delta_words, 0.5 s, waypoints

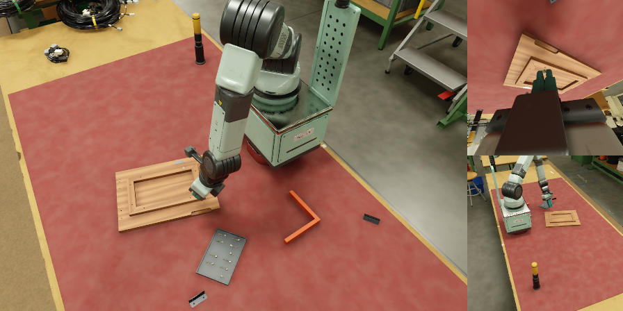R -112 841 583, -34 91 22, -55 0 -83, 6. Camera 1690, -1 76 65, 100 1 0

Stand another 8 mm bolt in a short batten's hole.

R left 14 down 21 away 105 tipnear 14 cw 10 tipright 18 close 6
